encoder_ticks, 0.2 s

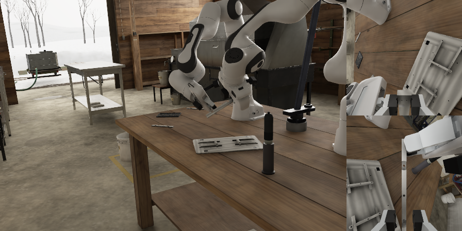R joints 6 15 15 133 76 64 -6, 475 -44 191, -26 86 -43, 62 49 61, 22. L joints -16 4 48 136 52 57 -190, 410 18 227, -39 -57 -72, -2 79 -61, 16. Camera 1281 1202 523, -42 -87 -24, -89 45 -6
2111,2215,2219,3559,2909,2776,1985,22,1862,2088,2599,3597,2637,2694,-114,16

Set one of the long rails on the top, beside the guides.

2120,2223,2228,3559,2925,2761,1979,22,1862,2088,2599,3597,2637,2694,-114,0
